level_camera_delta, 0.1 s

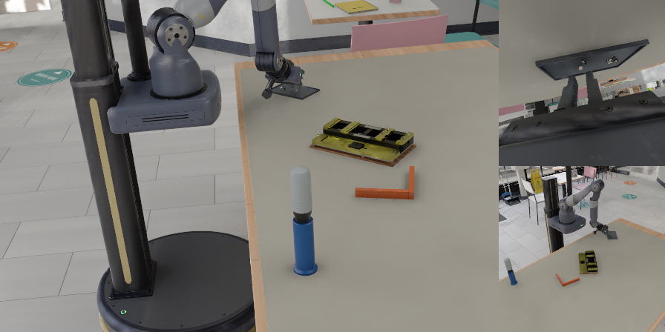R 92 730 2050, 37 62 69, -88 0 47, 17. Base. Camera 763, -4 44 90, 100 8 0

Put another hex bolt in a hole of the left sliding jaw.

R501504503500500500494 B500500500
